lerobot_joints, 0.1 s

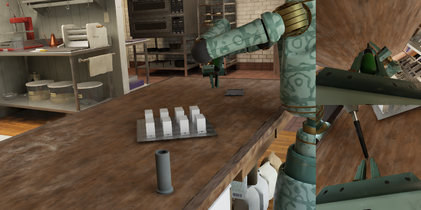R joints 70 30 -68 54 145 -110 112, 529 -173 85, -36 61 -71, 86 50 0, 14. L joints 79 18 -74 110 84 -86 -8, 471 -71 221, 30 -51 -81, 78 -36 51, 34. Torso joints 300. Base. Camera -202 1546 476, 52 -82 -25, -85 -52 -7
{"right_j1.pos": 69.8, "right_j2.pos": 30.0, "right_j3.pos": -67.6, "right_j4.pos": 53.6, "right_j5.pos": 145.3, "right_j6.pos": -109.7, "right_j7.pos": 112.3, "right_grip.pos": 12, "left_j1.pos": 79.2, "left_j2.pos": 18.4, "left_j3.pos": -74.2, "left_j4.pos": 109.6, "left_j5.pos": 83.6, "left_j6.pos": -85.7, "left_j7.pos": -7.9, "left_grip.pos": 31, "t1.pos": 300.4, "forward.pos": 0.0, "left.pos": 0.0, "turn_left.pos": 0.0}

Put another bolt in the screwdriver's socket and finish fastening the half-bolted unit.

{"right_j1.pos": 71.6, "right_j2.pos": 31.5, "right_j3.pos": -67.8, "right_j4.pos": 53.3, "right_j5.pos": 147.3, "right_j6.pos": -113.2, "right_j7.pos": 112.8, "right_grip.pos": 12, "left_j1.pos": 82.1, "left_j2.pos": 21.3, "left_j3.pos": -73.1, "left_j4.pos": 112.7, "left_j5.pos": 88.9, "left_j6.pos": -87.7, "left_j7.pos": -7.4, "left_grip.pos": 1, "t1.pos": 300.5, "forward.pos": 0.0, "left.pos": 0.0, "turn_left.pos": 0.0}
